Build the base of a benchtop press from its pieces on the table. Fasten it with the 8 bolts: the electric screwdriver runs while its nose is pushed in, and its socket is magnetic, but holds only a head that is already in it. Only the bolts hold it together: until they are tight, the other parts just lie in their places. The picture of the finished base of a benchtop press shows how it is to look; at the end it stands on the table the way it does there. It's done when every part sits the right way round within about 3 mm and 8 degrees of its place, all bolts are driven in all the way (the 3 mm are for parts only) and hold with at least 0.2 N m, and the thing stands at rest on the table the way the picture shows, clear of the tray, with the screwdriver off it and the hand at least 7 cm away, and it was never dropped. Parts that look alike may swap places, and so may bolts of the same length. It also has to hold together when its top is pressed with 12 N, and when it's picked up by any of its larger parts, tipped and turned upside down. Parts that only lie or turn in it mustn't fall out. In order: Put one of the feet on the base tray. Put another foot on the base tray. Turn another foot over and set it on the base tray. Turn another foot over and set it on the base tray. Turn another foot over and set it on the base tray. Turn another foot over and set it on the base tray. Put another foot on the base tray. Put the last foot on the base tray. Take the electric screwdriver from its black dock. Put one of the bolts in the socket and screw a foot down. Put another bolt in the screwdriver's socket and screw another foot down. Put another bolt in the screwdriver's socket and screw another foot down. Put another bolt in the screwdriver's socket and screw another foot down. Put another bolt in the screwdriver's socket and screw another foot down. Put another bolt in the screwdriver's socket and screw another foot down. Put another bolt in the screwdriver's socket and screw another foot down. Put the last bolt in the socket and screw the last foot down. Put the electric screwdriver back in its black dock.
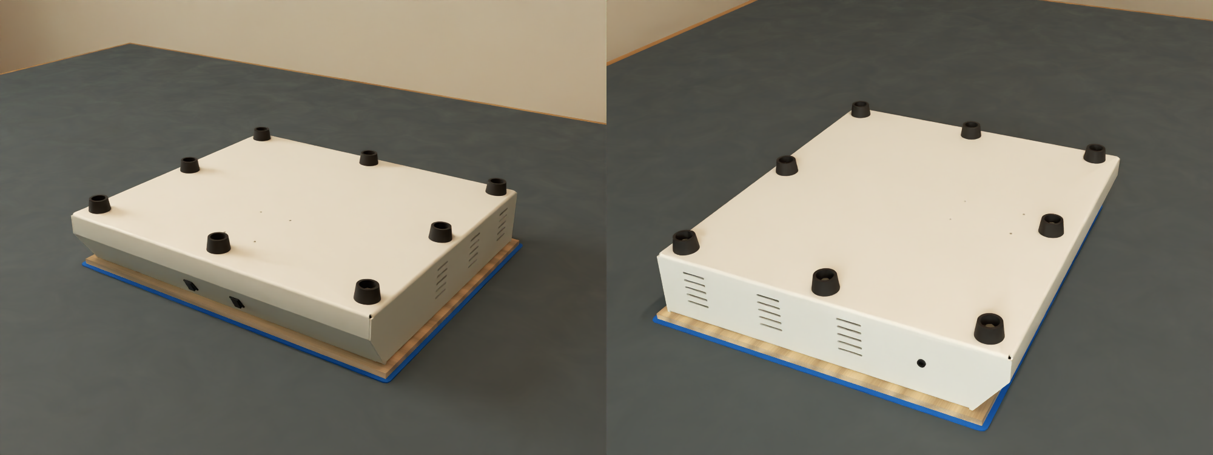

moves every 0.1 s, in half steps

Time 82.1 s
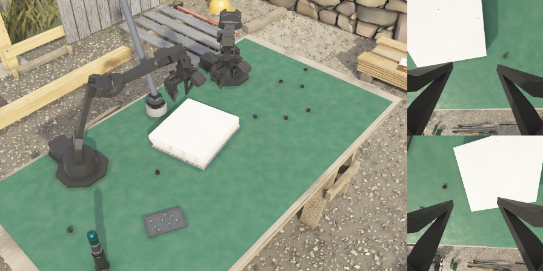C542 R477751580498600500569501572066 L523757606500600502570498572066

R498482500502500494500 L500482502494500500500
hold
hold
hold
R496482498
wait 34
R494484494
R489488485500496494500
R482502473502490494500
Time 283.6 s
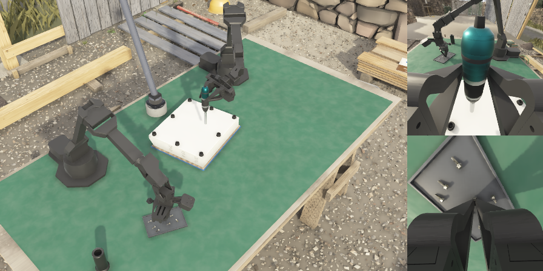C542 R463817480504600498528500596002 L498757584427526437434497575031

R504494500500500500497
hold
hold
R506494500498500498505
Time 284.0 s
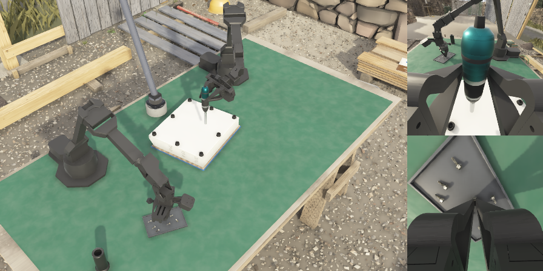C542 R463817480504600499528500596002 L498757584427526437434497575031

hold
hold
hold
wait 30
R508486498 L500462502
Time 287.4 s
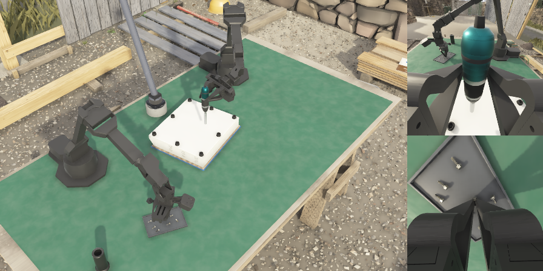C542 R463817480504600499528500596002 L498757584427526437434497575031

R514466495496500494500 L510450509492498504500
R516448495497504490500 L521430519490496503500
R518432495499508486500 L534402530488494503500
R518416507505518480500 L544372545484494505500
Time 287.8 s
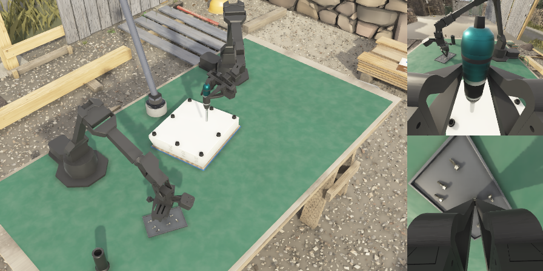C542 R463815481505600500530498595002 L501753586428526436433496574031

R516408527513528475500 L541356556482494505500
R519406551524536471500 L530346568482498503500
R525410582534542466500 L514340577480500501500
R534412606542544464500 L495342582480504499500
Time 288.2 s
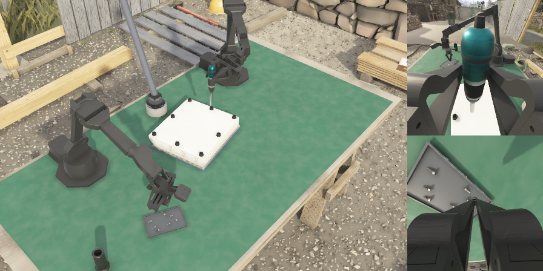C542 R466805490519597512546480586002 L505736594429522434432499573031

R539414618548548463500 L475354587480510499500
R543416627550548463500 L459382584486512499500
R544420633552548465500 L448422573494516500500
R544422635554548467500 L443462555500514500500
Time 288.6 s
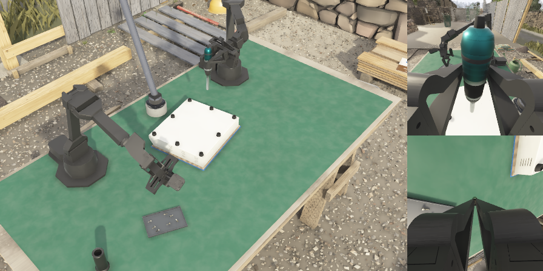C542 R471795509540586531561450561002 L500725605425522438436500577031

R542426635556546471500 L452498531504512500500
R540428635560544475500 L467512514504508502500
R538432634561540481500 L482510505
R538436634563538486500 L490504499
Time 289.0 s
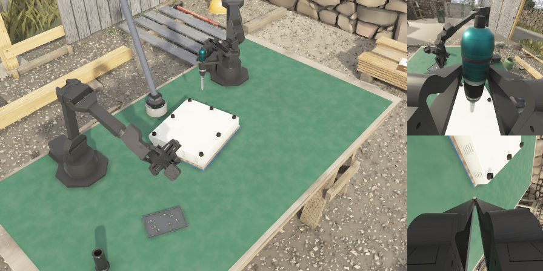C542 R477788530558569544566429525002 L496729607422525442440498580031

R538438636565534490500
R538442636566532494500
R538448634568530500500
R538452634570526506500
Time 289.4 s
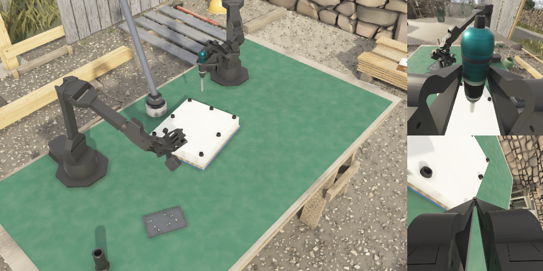C542 R483782551567550555567427486002 L495730607422525442439497580031

R536452634570524510500
R538450636569520512500
R540448635571518514500
R542448635571516516500
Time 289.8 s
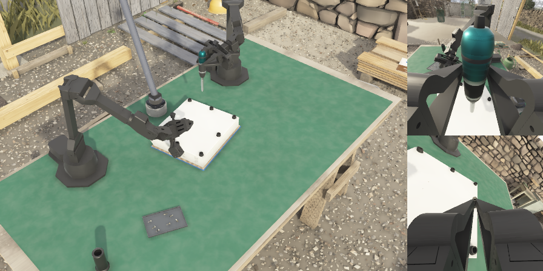C542 R489776572570533563569444453002 L495730607422525442439497580031

R540450635571514518500
R540450637569514520500
R538456636567512522500
R537462630563512524500
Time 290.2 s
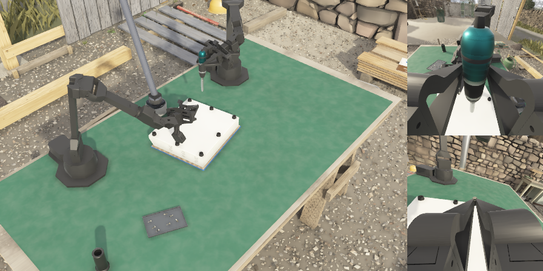C542 R494772593571518567570475433002 L495730607422525442440497580031

R531468616557510523500
R527472594547508521500 L494480504
R520476567535506514500
R516476543524504507500
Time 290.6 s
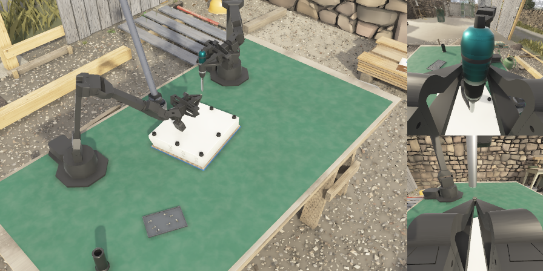C542 R497771608572512568568501427002 L495730607422525442440497580031

hold
R509476511
hold
hold
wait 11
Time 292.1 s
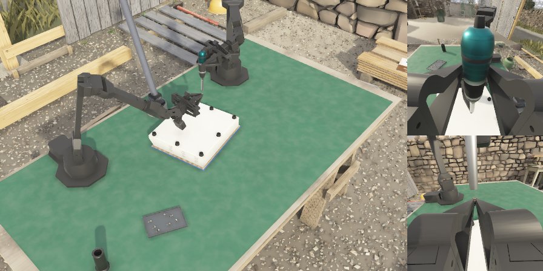C542 R498771609573511568568504426002 L495730607422525442440497580031

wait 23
R504476504 L494482504
R502474500502500494500 L494486502
R502472500 L494494502
L494498502
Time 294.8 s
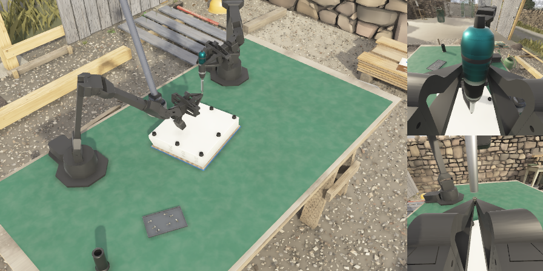C542 R498771609573511568568504426002 L495731607422525442440498580031

L494500502
L494496502
L492492502
L492488502
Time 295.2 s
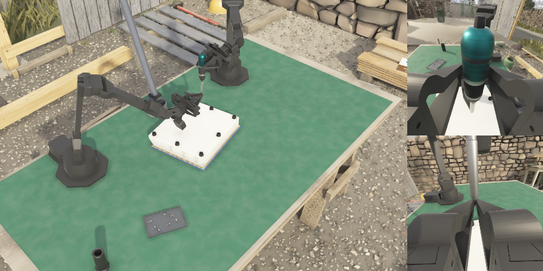C542 R498771609573511568568504427002 L495733606422524442440498580031

R504466500504500492500 L494496502496500500500
R504458500505500490500 L494504502
R504450502507500488500 L496514502502502498500
R504446504 L496522500506502498500
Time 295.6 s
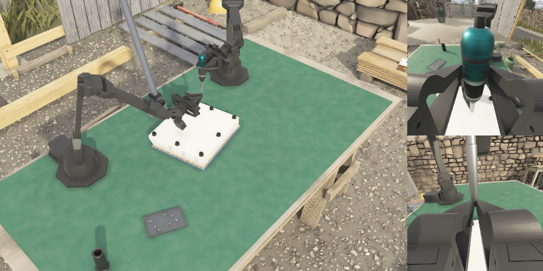C542 R498771609573511568568504426001 L495734606423524441439498579031

R504444504 L496526500
L496524502504502496500
R504450504 L496504504500502498500
R504456504507500490505 L496486504496500502500
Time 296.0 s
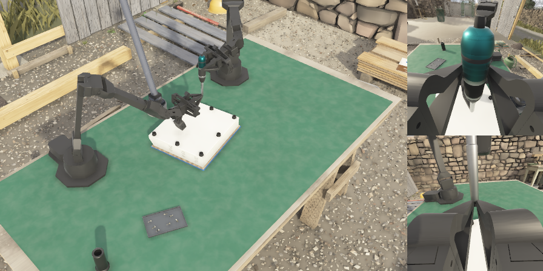C542 R498772609573512567568504426003 L495735606423525442439498580031

L496482504
L496484504
L496488506
hold
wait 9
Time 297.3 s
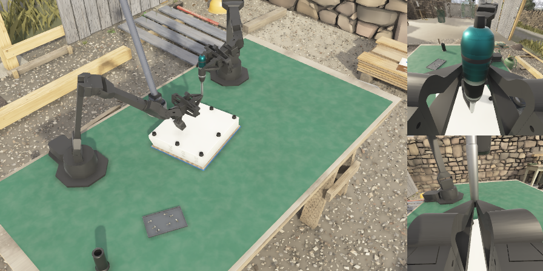C542 R498772609573512567567504426002 L495735606423524441439497579031

hold
hold
hold
hold
hold
hold
hold
hold
L496488506498502500500
hold
hold
hold
hold
hold
hold
L496488504
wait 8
R504454502507500490515
R504456502 L496490504
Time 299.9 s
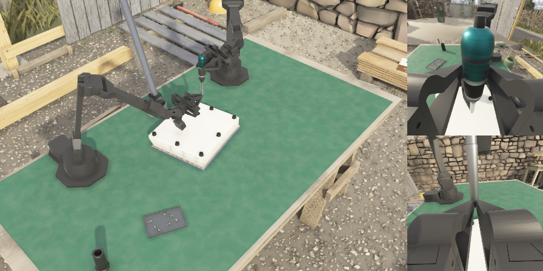C542 R498772609573512567568504426002 L495735606422524442439497579031

R504460500505500490500 L496492502
R502466498502500492500
R500472494
R495472488 L496484502496500504500
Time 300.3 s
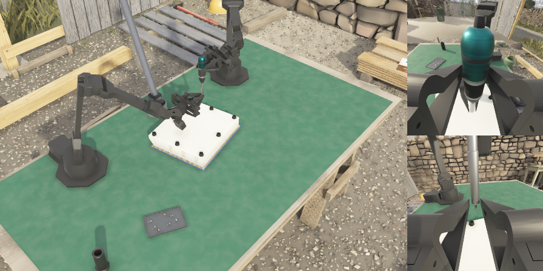C542 R498771609573511568568504426017 L495736606423525442439497580031

R487468481 L496482502
R474468472500500492500 L496474500
R460462466500498492500 L496464498494500506500
R444454461496494492500 L496456494492498506500
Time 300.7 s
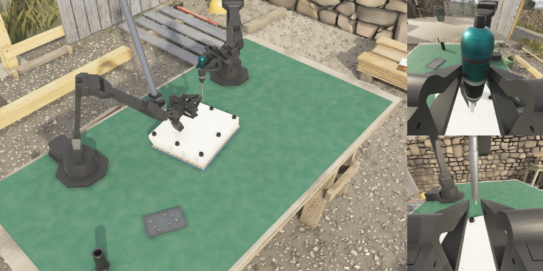C542 R495772607572512568568504427017 L495736606423525442439497580031

R431444454494492492500 L495448488490498505500
R419436437492492492500 L495444474488498505500
R412434421488494491500 L495444456488498503500
R412442401486498493500 L498452430
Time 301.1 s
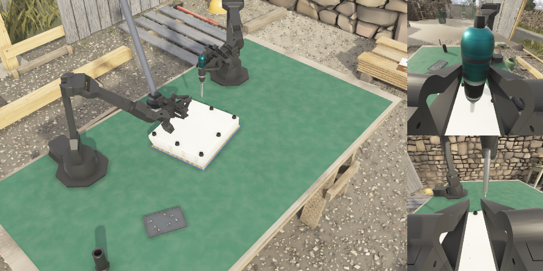C542 R483766598569514570571500430017 L495733603423523441439498579031

R416454387484504495503 L499464406490496503500
R423466377482508497500 L503482386492494502500
R431478370480512499500 L503498374494494502500
R438486364478516503500 L501510370494494502500
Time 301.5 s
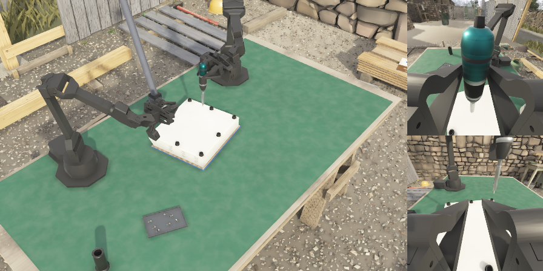C542 R471762580572521567569494428020 L496734586425523438436499577031

R444492361476520507500 L499518372494494502500
R454494359475522511500 L495522374494494504500
R462498356475522515500 L493524379492494504500
R468506356477522521500 L490526389
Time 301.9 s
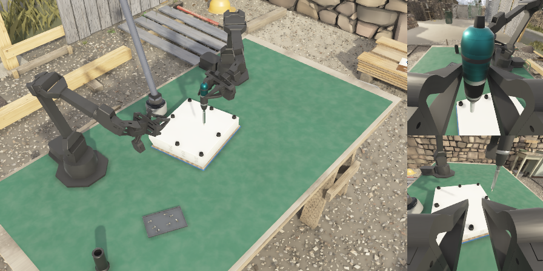C542 R463763558576534555561490421020 L497743565427523436434498575031

R472510354476522527500 L488528401492496502500
R476514352478520531500 L484526421
R480522353480518537500 L481522441
R483530351482516541500 L480520465494498502500
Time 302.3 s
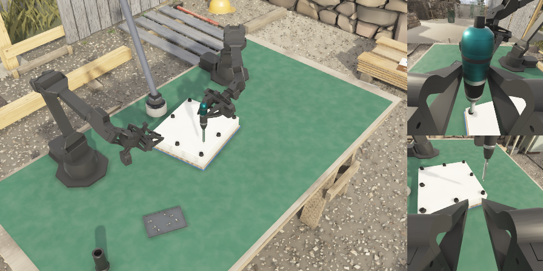C542 R459768535574553542553492416020 L496754551428524435432498574031

R485536351483514545500 L481518483496498502500
R488540353483512547500 L484504493
R492546353481510549500 L486492499
R498550356479510551500
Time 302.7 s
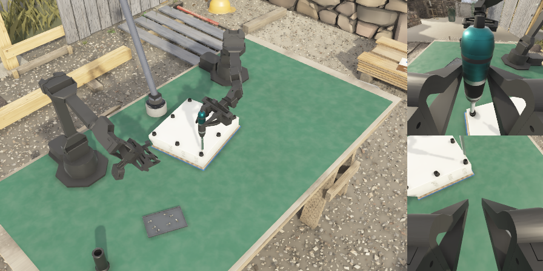C542 R456776513559574532548500412020 L495761549429525434432498573031

R504556358477508551500
R514562367475506551500
R523568375471502548500
R533574386469500546500
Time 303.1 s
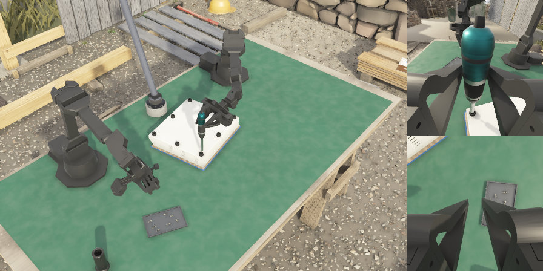C542 R457788492535591521543504410020 L494762549429525434431498573031

R544578400465498544500
R551578419466494538500
R554572437466492530500
R547560457473492520500
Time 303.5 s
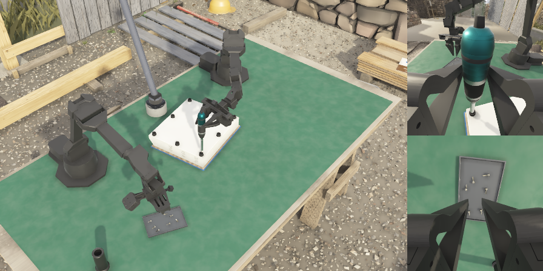C542 R462803479512599506544501410020 L494762549429525434431498573031

R538548472479494513500
R523534483486496507500
R510520493492498504500
R506506496
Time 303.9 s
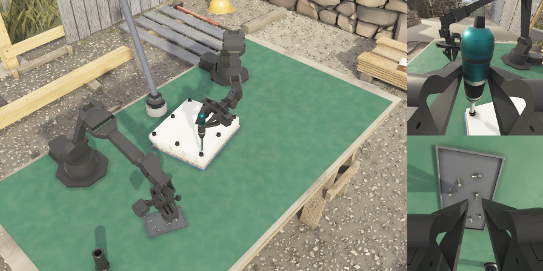C542 R465812476504600499547497412020 L494762549429525434431498573031

hold
hold
hold
hold
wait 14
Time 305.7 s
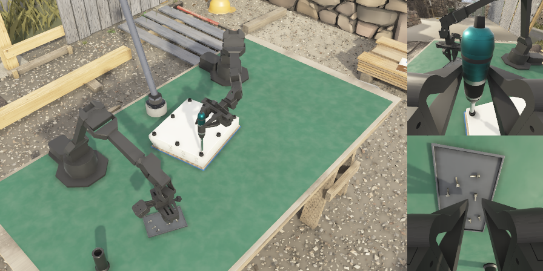C542 R465812476504600499547497412020 L494762549429525434431498573031

hold
hold
hold
hold
hold
R506492500
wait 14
R508490498498500498495 L492466502
R510490497 L492468500
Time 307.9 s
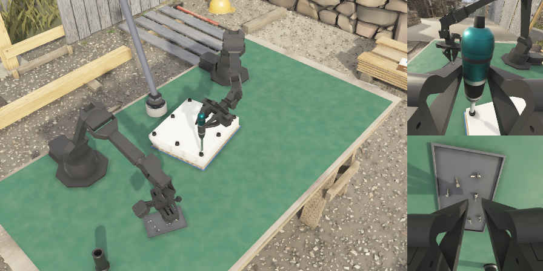C542 R465813476504600499547497412015 L494762549429525434431498573031

R510496495 L490474499
R505506490498498498495 L488482501
R501512490 L488482503
R501514490 L488484503
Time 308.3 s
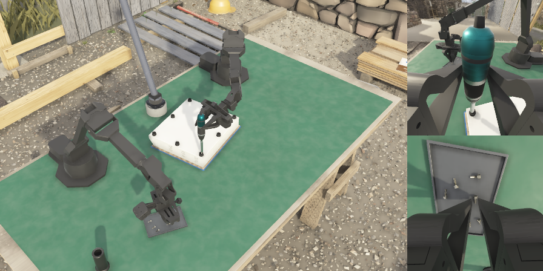C542 R465815476503600499547497412009 L494764549429525434431498573031

R498514492
R496508492 L492476502
R498502494498502498497 L492474502
L492474502492502502500
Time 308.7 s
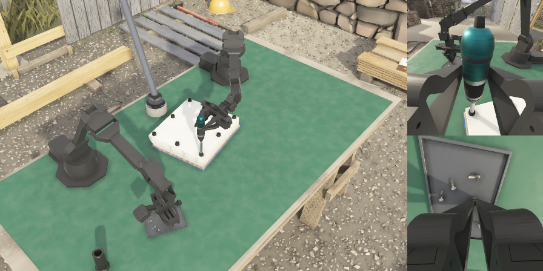C542 R465817475504600499547497412003 L494766549429525434432498573031

R498496494498502498497 L492474502494500502500
L492472502496500504500
L492472502498500506500
R498496496498502498505 L492470502496500504500
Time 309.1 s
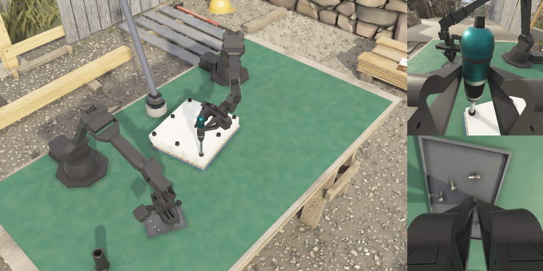C542 R465818475504600498547497412002 L494766549429525434431498573031

L492472502
L492472504
L492474504
L492472504492502502500
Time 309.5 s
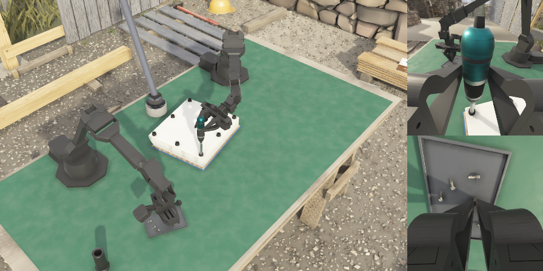C542 R465818475504600498547497412002 L494767549429524434431498573031

L492474504494502502500
L494476504496500504500
hold
L494476504496500502500
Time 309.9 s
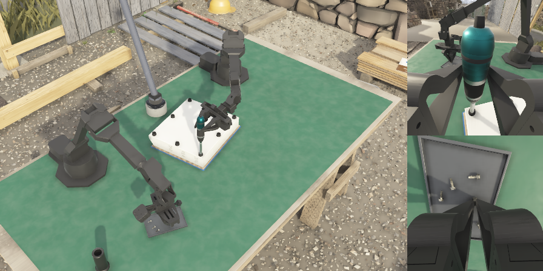C542 R465818475504600498547496412002 L494767549429524434431497573031

L494476504494502500500
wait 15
L494476502
L500472500494500500500
L506468496492500500500
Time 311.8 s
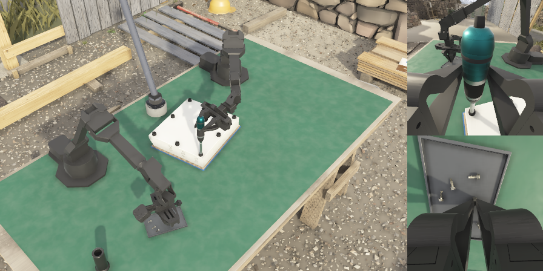C542 R465818475504600498547496412002 L493767549429523434432498573031

L508456498488500499500
L508444502486500499500
L510440505488500501500
L510440505492498506500
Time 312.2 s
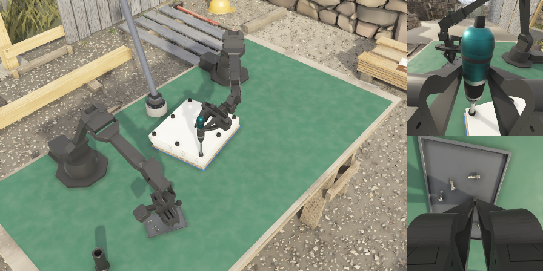C542 R465817475504600498547496412002 L493767549428523434432500574031

hold
L508440504494496508500
L508440504494498506500
L506440504492498504500
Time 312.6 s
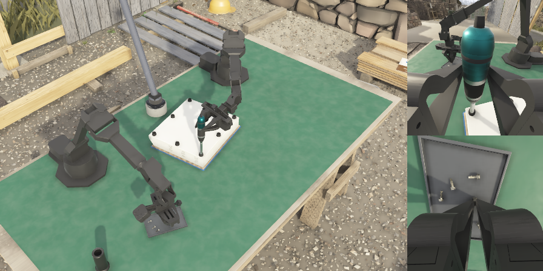C542 R465817475504600498547496412002 L494767549429523434431497573031

L506440504488500499500
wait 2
L506440504488500501500
L506440504490498501500
L506440504492498504500
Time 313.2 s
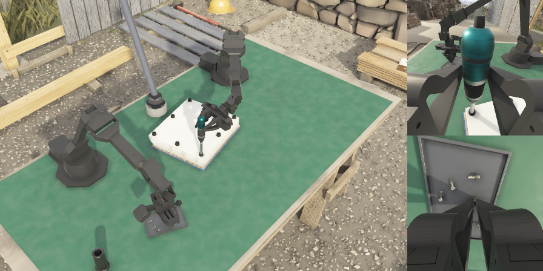C542 R465817475504600498547496412002 L494767549429523434432498573031

hold
L506440504490498501500
L506440506488500499500
L506440506486500499500
L506440506488500499500
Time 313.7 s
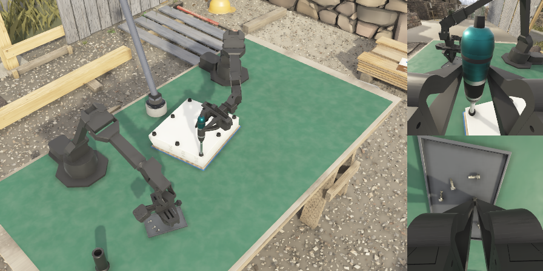C542 R465817475504600498547496412002 L494767549429523434432498573031

L508440506490498501500
L508440504492498504500
L508442504
L502450502494498504500
